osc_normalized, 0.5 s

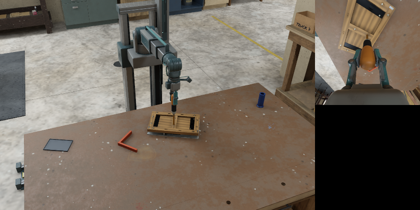R 746 -36 225, 2 -1 -100, 100 4 2, 34. Base. Camera 2134 -567 1209, -79 25 -56, 31 95 -2

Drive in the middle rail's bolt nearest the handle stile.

[0.030, -0.007, 0.011, 0.004, 0.004, 0.000, 1.00, 0.000, 0.000, 0.000]
